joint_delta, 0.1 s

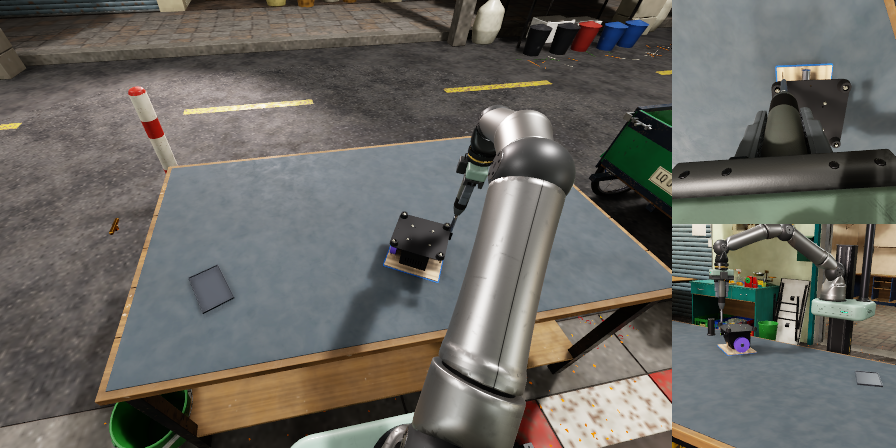R joints 36 52 9 60 -6 68 -88, 617 -344 259, 2 3 -100, -87 50 0, 35. Torso joints 587. Base. Camera 12 135 841, 69 -13 -71, -18 -98 0

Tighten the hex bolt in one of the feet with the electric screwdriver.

R501494501500501505500491
